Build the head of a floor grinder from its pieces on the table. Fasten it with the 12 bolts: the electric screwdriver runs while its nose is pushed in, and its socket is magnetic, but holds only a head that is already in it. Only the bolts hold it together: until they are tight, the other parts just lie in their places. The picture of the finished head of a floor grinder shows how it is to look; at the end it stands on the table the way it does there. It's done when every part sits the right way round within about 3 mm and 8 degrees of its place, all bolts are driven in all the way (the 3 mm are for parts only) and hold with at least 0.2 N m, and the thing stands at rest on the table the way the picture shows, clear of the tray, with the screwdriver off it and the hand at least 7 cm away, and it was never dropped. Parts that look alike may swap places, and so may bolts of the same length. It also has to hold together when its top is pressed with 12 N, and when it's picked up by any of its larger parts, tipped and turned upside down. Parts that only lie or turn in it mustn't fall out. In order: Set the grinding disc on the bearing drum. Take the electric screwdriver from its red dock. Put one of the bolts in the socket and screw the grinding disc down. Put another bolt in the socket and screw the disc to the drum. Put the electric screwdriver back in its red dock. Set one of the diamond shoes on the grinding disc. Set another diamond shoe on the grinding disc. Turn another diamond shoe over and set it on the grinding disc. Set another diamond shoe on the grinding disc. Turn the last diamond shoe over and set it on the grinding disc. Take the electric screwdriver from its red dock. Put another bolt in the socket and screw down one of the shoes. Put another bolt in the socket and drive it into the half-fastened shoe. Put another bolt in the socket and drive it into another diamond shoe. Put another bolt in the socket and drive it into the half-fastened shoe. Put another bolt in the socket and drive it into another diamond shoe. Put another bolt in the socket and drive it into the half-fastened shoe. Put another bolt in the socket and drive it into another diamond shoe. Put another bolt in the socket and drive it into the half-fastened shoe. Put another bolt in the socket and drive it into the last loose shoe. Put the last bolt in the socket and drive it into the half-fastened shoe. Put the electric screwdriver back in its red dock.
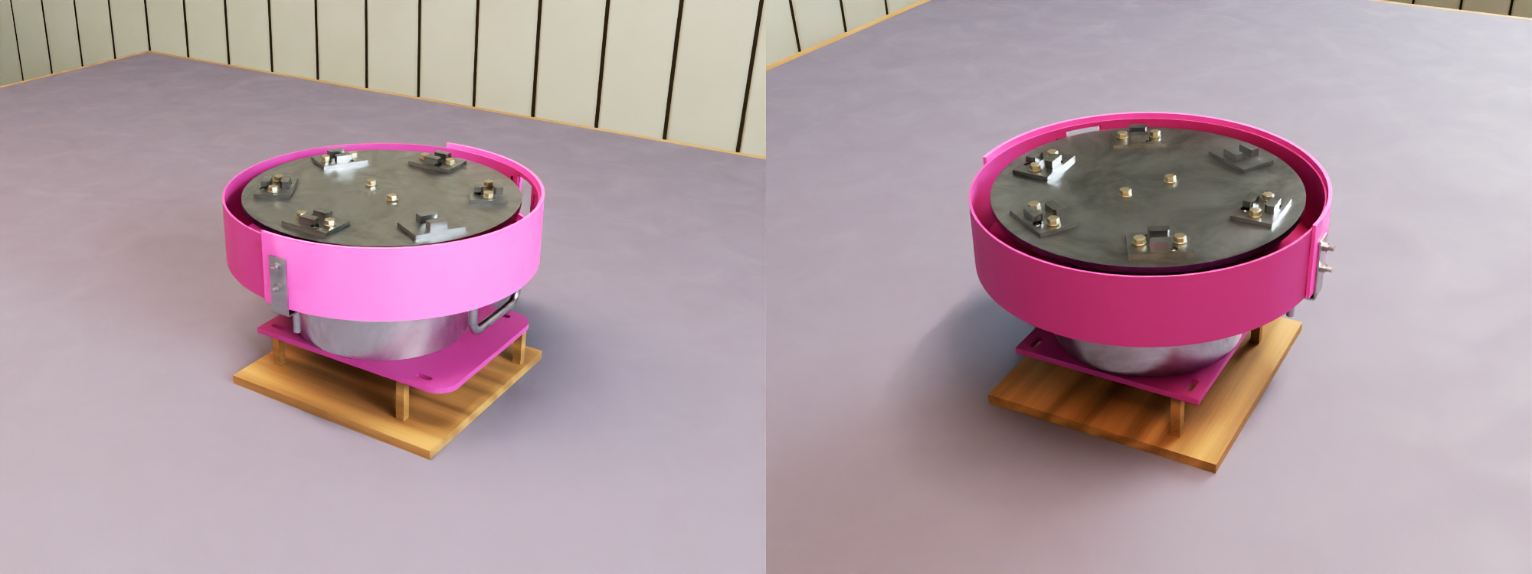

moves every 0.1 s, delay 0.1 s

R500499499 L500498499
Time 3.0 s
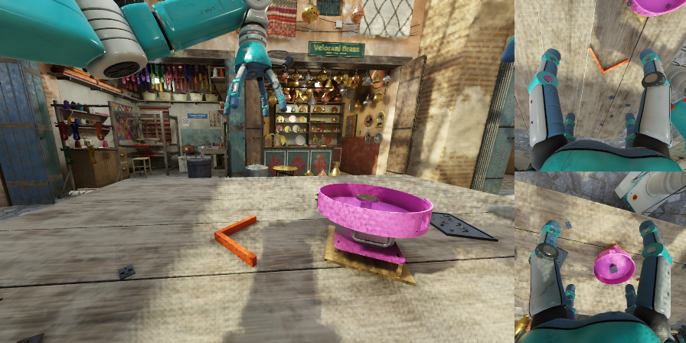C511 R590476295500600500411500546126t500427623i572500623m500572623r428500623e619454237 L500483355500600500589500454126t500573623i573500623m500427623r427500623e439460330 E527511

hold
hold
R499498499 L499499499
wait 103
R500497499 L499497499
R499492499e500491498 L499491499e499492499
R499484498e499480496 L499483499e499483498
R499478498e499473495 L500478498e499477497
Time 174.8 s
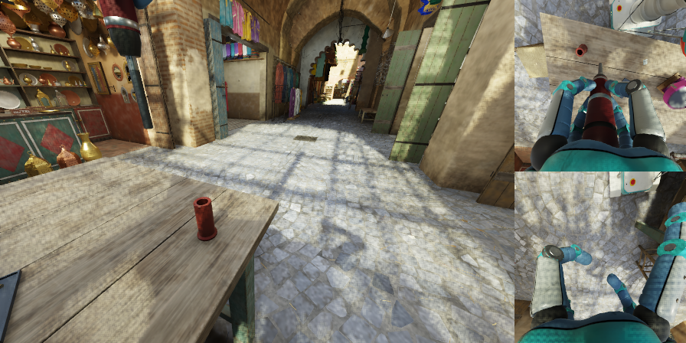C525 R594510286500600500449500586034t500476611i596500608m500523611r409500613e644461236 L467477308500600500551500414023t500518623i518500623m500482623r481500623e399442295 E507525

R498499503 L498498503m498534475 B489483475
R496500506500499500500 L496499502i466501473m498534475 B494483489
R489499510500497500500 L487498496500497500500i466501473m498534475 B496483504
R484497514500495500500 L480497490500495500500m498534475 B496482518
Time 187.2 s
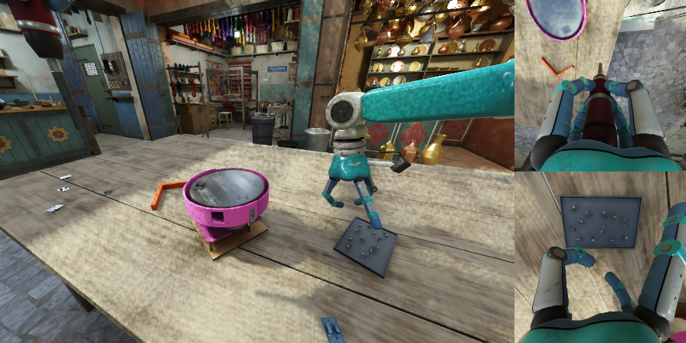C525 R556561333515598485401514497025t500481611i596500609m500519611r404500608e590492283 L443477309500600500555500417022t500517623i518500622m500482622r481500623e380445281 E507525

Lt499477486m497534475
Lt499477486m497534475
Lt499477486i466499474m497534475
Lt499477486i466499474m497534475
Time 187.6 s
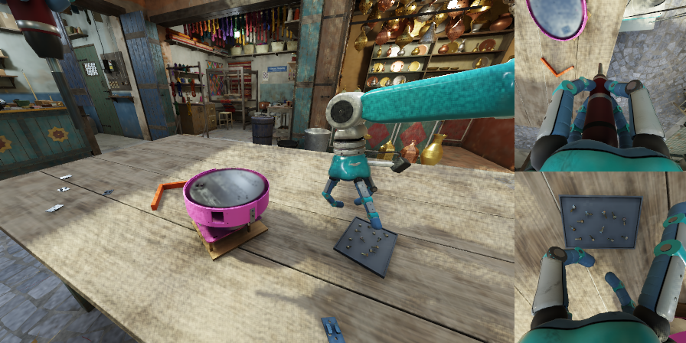C525 R556561333515598485401514497025t500481611i596500609m500519611r404500608e590492283 L443477309500600500555500417022t500517623i518500622m500482622r481500623e380445281 E507525

Lt499477486i466499474m497534474
Lt499477486i466499474m497534474
Lt499477486i466499474m497534475
Lt499477486i466499474m497534475
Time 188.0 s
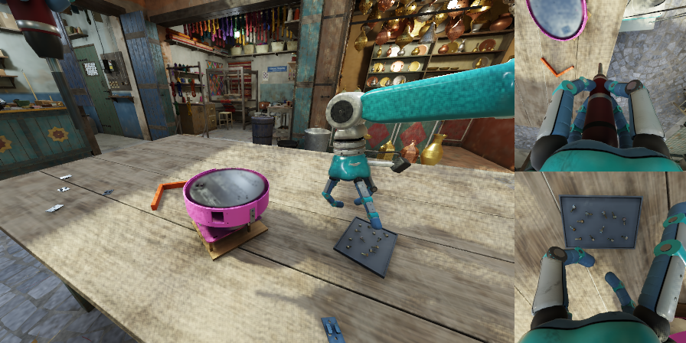C525 R556561333515598485401514497025t500481611i596500609m500519611r404500608e590492283 L443477309500600500555500417022t500517623i518500622m500482622r481500622e380445281 E507525

Lt499477486i466499474m497534475r536499473
Lt499477486i466499474m497534474r536499473
Lt499477486i466499474m497534474r536499473
Lt499477486i466499474m497534475r536499473
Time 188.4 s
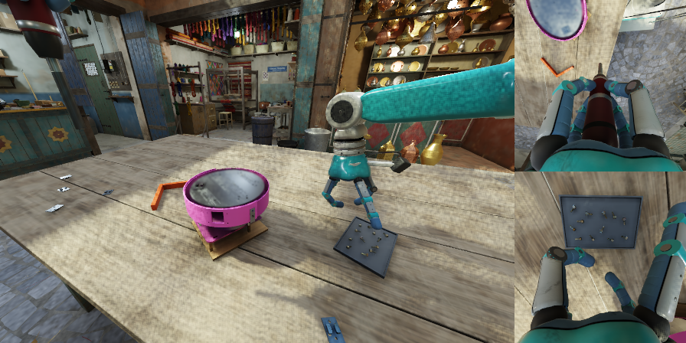C525 R556561333515598485401514497025t500481611i596500609m500519611r404500608e590492283 L443477309500600500555500417022t500517623i518500622m500482622r481500623e380445281 E507525

Lt499477486i466499474m497534475r536499473
Lt499477486i466499474m497534475r536499473
Lt499477486i466499474m497534474r536499473
Lt499477486i466499474m497534474r536499473
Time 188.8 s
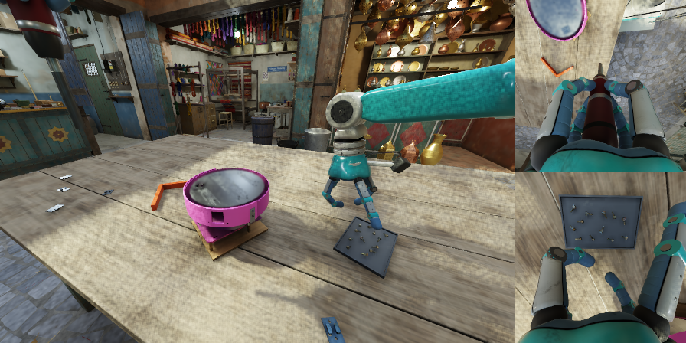C525 R556561333515598485401514497025t500481611i596500609m500519611r404500608e590492283 L443477309500600500555500417022t500517623i518500622m500482622r481500623e380445281 E507525

Lt499477486i466499474m497534475r536499473
Lt499477486i466499474m497534475r536499473
Lt499477486i466499474m497534475r536499473
Lt499477486i467499474m497534474
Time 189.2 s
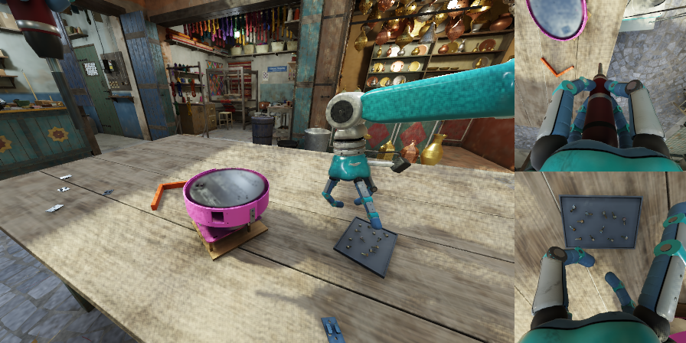C525 R556561333515598485401514497025t500481611i596500609m500519611r404500608e590492283 L443477309500600500555500417022t500517623i518500622m500482622r481500623e380445281 E507525

R500498499500499500500t500501500m500499500 Lt499477486i467499474m497534474
R501498497500495501500 Lt499477486i467499474m497534474
R502500493500490503500 Lt499477486i467499474m497534474
R502503487500479506500t500502499m500497499e520499494 Lt499477486i467499474m497534474
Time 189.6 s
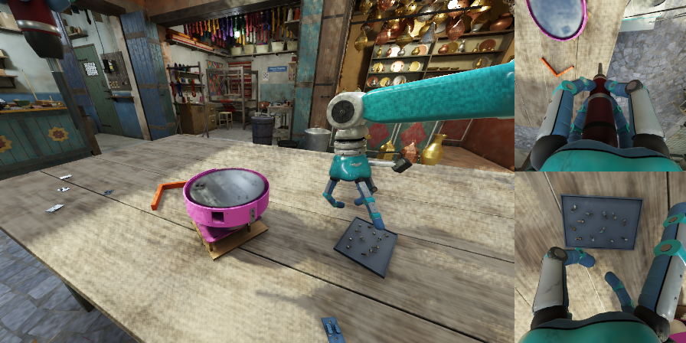C525 R556561332514598486401513492024t500482611i596500609m500518611r404500608e590492283 L443477309500600500555500417022t500517623i518500622m500482622r481500623e380445281 E507525

R502507480501467508500t500505497i497500502m500493496r502500502 Lt499477486i467499474m497534474
R503509473502458509500t500509495i495500504m500487492r504500504 Lt499477486i467499474m497534474
R504509469502453510500t500513491i495500504m500481485r506500505 Lt499477486i467499474m497534474
R504510471502455509500t500510494i495500504m500485490r506500505 Lt499477486i467499474m497534474
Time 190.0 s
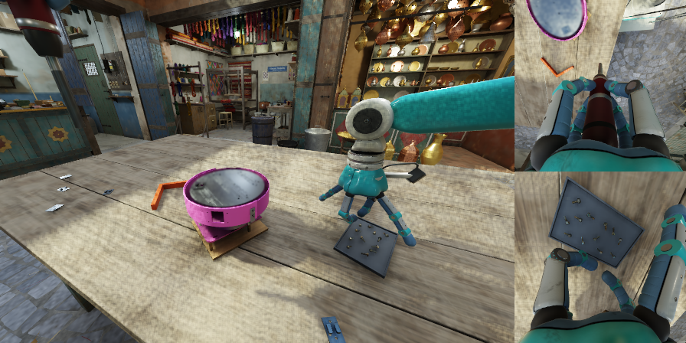C525 R557564323508599494418503442009t500488608i593500611m500510607r406500610e602493279 L443477309500600500555500417022t500517623i518500622m500482622r481500623e380445281 E507525

R503512476503461507500t500509495i495500504m500488492r505500504 Lt499477486i467499474m497534474
R501511483503473504500t500504500i494500504m500495500r505500504 Lt499477486i467499474m497534474
R500508489502485502500i494500504r506500504 Lt499477486i467499474m497534474r536499472
R500504495501493501500t500504499i494500504 Lt499477486i467499474m497534474r536499472
